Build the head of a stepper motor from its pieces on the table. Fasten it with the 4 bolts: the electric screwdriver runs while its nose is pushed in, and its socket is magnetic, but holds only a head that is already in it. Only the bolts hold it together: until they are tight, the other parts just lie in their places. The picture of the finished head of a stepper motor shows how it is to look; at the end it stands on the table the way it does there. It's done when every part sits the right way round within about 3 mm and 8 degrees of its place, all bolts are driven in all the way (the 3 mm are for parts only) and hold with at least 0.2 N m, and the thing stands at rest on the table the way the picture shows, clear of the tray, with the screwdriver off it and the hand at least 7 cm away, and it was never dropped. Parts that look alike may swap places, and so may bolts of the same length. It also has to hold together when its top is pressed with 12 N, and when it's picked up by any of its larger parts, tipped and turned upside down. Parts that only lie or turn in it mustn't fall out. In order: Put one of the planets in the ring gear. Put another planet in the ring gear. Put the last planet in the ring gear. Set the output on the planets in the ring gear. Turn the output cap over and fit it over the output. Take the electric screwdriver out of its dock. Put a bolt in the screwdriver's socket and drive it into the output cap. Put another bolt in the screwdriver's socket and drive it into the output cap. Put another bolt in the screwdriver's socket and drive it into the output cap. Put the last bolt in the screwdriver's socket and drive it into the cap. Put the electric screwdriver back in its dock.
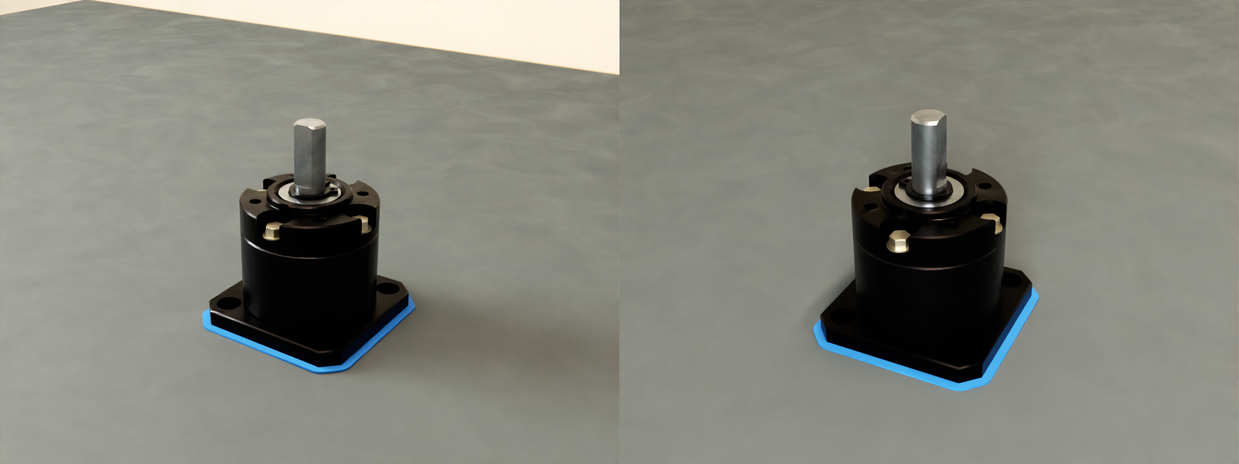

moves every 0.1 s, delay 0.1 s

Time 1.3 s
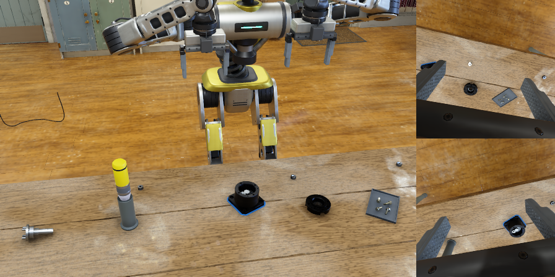C535 R495623507500600500599500515110e432600522 L569615508500600500599500515110e629581542

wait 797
B505500499
R499500500 L499500499 B516500496
R497501500500501500500 L497501497500501500500 B531500492
R496501500 L496501496 B543500488
R495501500501502500500 L495501497501502500500 B553499486
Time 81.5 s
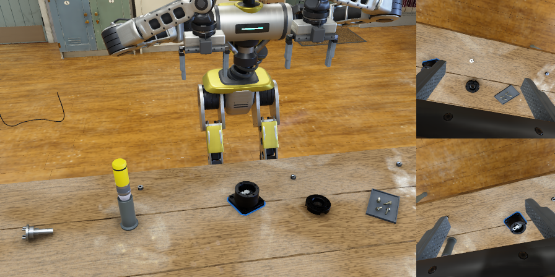C535 R494623501500600500599500513110e431600517 L568615502500600499599500513110e629581535

R496500501 L496500498 B559499484
R497500501500501500500 L497500498500501500500 B563499483
R498500501 L498501498 B563499483
L499500500 B559499484
R500500500 B552499486
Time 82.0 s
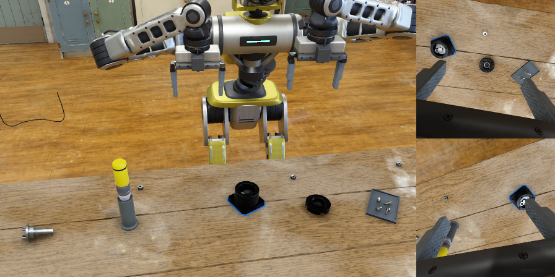C535 R490623473500600500600500505110e428601493 L564615467500600500600500505110e627581497

R501500500 L501499502 B543499488
R503500500500499500500 L503499502500499500500 B532500492
R504500499 L504500502 B518500495
R505499499500499500500 L505500503500499500500
R504499500500498500500 L505499504499499500500
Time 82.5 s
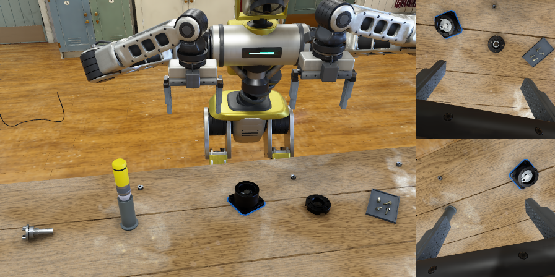C535 R489624453500600500600500502110e428601476 L562616445500600500600500502110e626581473

R503499499 L504499502499499500500
L502500500500499500500
hold
L500500500
hold
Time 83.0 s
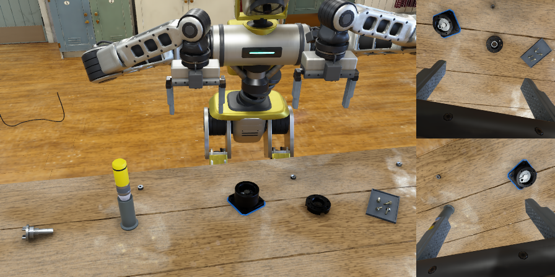C535 R490623453500600501600500504110e429600475 L564615447500600500600500504110e627581474

hold
hold
hold
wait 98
R502502501500502500500
R506504502500505500500e501497499
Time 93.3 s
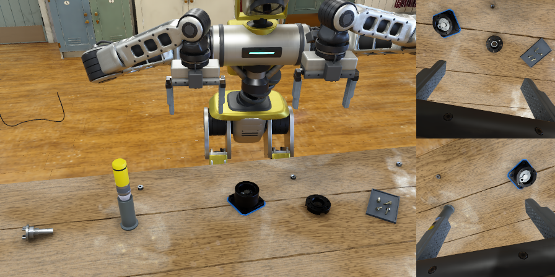C535 R490623453500600500600500504110e429600475 L564615446500600500600500504110e627581474

R514509504500511500500e503492498
R522514506500518500500e507486497
R530520510500525500460e512482494
R537524512500531500460e518482489
R542527514500535500460
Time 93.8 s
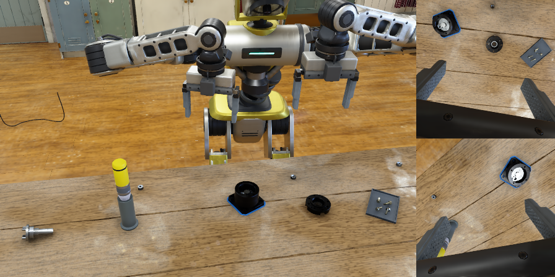C535 R501631456500600500596500472094e432595473 L564615446500600500600500504110e627582474

R544530515500537500460
R544531515500538499460
R543532515500538499482
R542534515500538499500
R541536514500539499500
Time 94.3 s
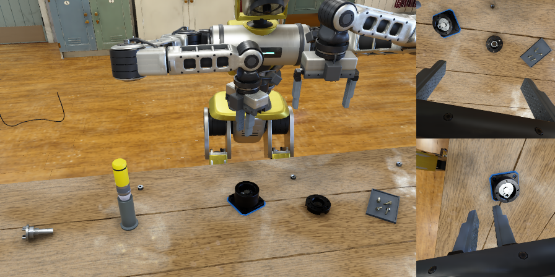C535 R523647464500600500557500418022e450593462 L564615446500600500600500504110e627581474

R540537513500539499500
R540538513500538500500
R540538513500538500500
R539538512499538499500
R537538511499537499500
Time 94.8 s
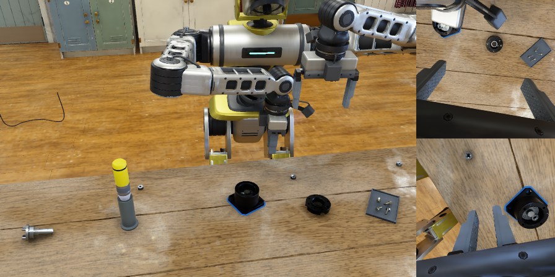C535 R544667472499600500489500401022e474600455 L564615446500600500600500504110e627581474

R534537510500533499500
R529534509500527499500
R521531507500521499500
R513527504500514500500
R507521501
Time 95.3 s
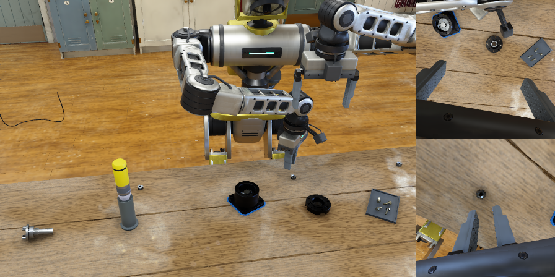C535 R559686477500600500442500418022e492612455 L564615446500600500600500504110e627581474

R503515501499502499500
R500510501
R500505501500500500500
hold
hold
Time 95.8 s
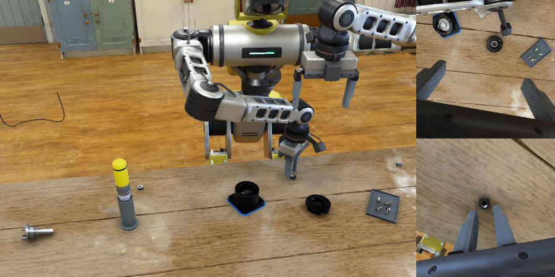C535 R560692477500600500439500421022e495616456 L564615446500600500600500504110e627582474

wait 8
R500501499
R500503499
R499506500500500500503
R499507500
R500506500500500500496
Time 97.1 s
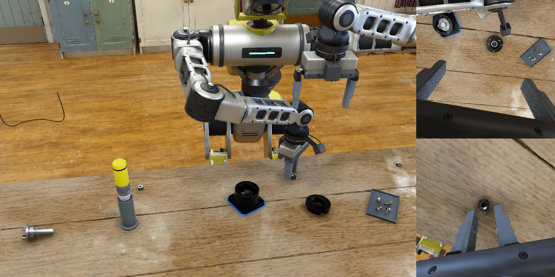C535 R560693477500600500439500420025e495617456 L564615446500600500600500504110e627582474

R500503500
hold
R500500500
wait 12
R500500500500500500494
hold
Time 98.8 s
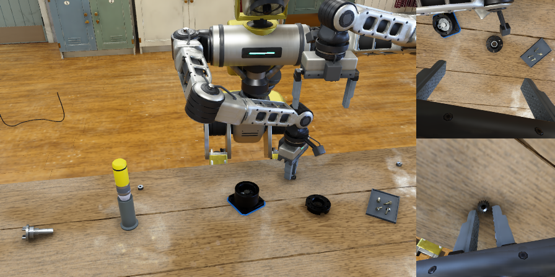C535 R560695477500600500439500420021e495618456 L564615446500600500600500504110e627582474

R500500500500500500494
hold
hold
hold
R500500500500500500496
R500500500500500500504
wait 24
R500499500 L503502501500498500500
R500496500 L506504501500494500500e507497505
R500492499 L513508502500488500500e513494511
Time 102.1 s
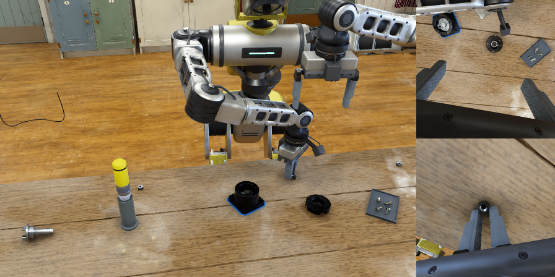C535 R560694477500600500439500420013e495618456 L564616447500600500600500505110e628582474

R499488499500499500500 L520512504500483500494
R494483497500495500500 L528517506500476500500
R489479493500490500500 L534522507500469500494
R483478486500482500500 L538524508500465500500e533511525
R476478482500475500500 L541524509500464500494
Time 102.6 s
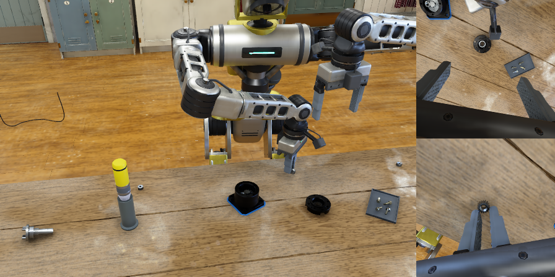C535 R558687475500600500446500416013e491613455 L576623449500600500591500541098e639583481

R468479476500468500500 L541524508500463500500
R463482472500463501500 L540525509500463500494
R461484470501460501500 L540525509500463500500
R460487469501460500500 L540524509500463500494
R463492471500463500500 L540525511501463499500
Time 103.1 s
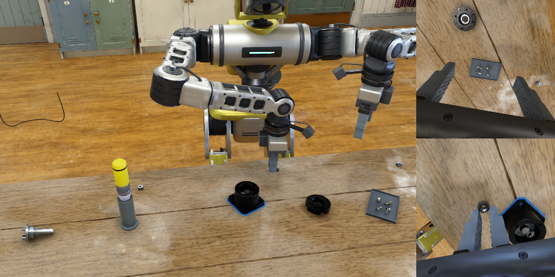C535 R541676462500600500503500400013e471605455 L598637454500600500545500590086e655592498

R467498475500468500500 L538526513501463499494
R474505481500475500500 L537526516500463500500
R481510486500482500500 L534527520500463500494
R490512492499489501500 L532527523500464499500
R496513497 L530527526500464499494
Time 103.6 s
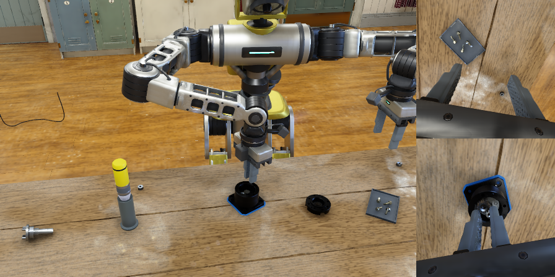C535 R526676450501600501550500414013e455605458 L617649460500600500484500599068e664603517

R500511500500499500500 L528527528500463500500
R500508500 L528528529500463500494
L528528528500463500500e497518546
L528528528500463500494
L528527528500464500500
